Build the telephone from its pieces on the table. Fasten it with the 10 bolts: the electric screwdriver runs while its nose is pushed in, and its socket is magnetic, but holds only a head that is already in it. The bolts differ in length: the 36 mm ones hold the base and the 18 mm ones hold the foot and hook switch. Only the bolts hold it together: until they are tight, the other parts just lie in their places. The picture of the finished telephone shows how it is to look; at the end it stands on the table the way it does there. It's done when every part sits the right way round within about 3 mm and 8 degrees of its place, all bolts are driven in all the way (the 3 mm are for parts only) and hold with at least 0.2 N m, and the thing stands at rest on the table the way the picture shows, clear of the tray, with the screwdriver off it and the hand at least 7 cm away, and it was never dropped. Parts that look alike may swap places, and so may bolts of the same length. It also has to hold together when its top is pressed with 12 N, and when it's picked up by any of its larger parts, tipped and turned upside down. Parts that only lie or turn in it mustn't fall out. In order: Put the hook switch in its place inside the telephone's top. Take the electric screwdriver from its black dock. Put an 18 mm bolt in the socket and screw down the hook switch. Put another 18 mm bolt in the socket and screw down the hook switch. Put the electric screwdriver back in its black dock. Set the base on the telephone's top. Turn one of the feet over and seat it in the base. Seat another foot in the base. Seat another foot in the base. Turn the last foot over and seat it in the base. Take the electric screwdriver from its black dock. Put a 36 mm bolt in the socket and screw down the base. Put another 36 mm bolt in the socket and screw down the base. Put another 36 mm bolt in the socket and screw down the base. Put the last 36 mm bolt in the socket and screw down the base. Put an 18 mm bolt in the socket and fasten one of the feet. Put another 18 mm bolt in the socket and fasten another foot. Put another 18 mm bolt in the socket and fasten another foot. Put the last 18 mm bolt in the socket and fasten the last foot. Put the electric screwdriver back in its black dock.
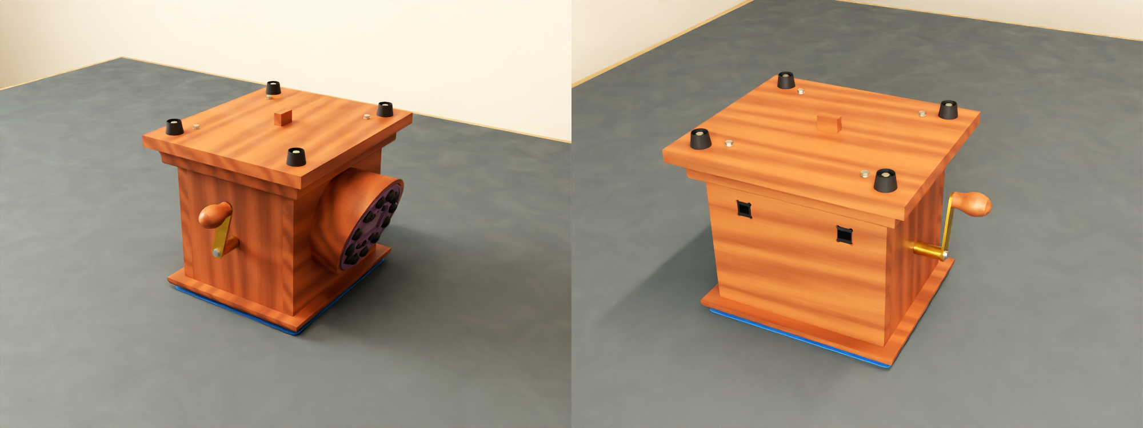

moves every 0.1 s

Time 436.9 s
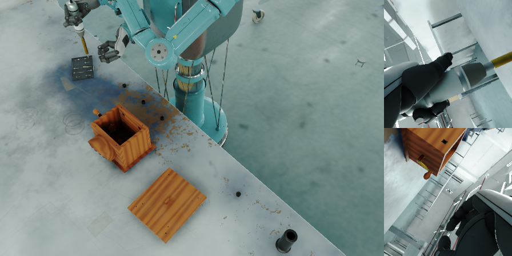C553 R409702486406518470530497405003t518534606i518560607m507543574e416707586 L399662470477537410597508479000t564403578i521470575m505471562e473676459

hold
hold
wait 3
R499501501500501499500 L501500499
R497502504500503498500 L502500497
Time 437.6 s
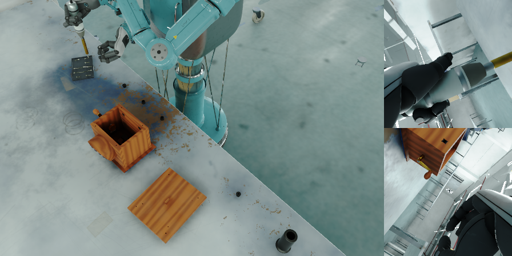C553 R408702486406519471529497404003t518534606i518560607m507543574e416707586 L399662470477537410597508479000t564404578i521470575m505471562e473676458

R493505508501507496500 L503501495
R490507511501511494500 L504502492501499500500
R488510514502514492500 L506503490
R487510516501516492500 L507503487500499500500
